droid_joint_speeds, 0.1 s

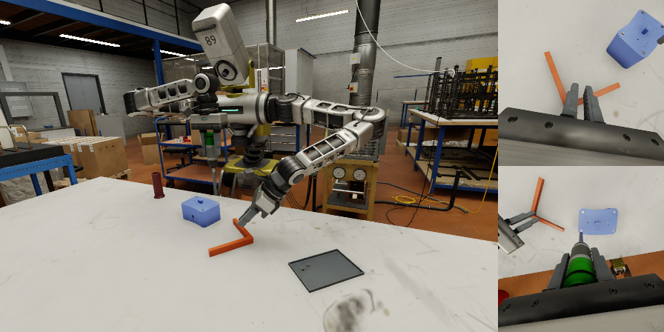R joints 97 6 -79 103 -81 99 -83, 328 50 246, 1 0 -100, 2 -100 0, 35. L joints 65 72 -90 113 -75 37 -47, 403 192 63, 20 -64 -74, -95 -32 2, 11. Torso joints 371. Base. Camera 934 491 406, -86 -44 -28, -44 90 -5

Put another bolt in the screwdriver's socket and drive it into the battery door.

[0.00, 0.00, 0.00, -0.01, 0.00, 0.00, 0.00, 0.78, 0.21, 0.17, -0.06, 0.12, -1.02, 0.37, 1.73, 0.90, 0.000, 0.000, 0.000, 0.00]
